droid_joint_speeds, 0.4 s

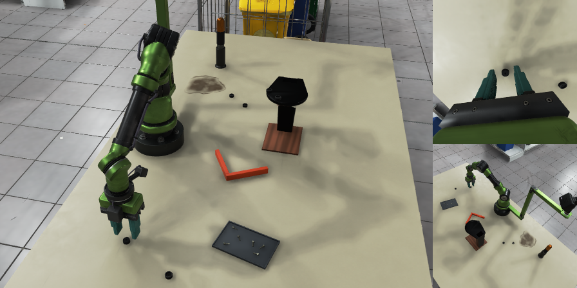R joints 55 38 -35 103 14 56 -24, 63 -422 36, -1 0 -100, 100 -7 -1, 39. Camera 465 -1109 898, -19 77 -61, 97 23 -1

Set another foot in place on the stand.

[-0.03, 0.11, -0.06, 0.00, 0.16, -0.05, -0.10, 0.64]
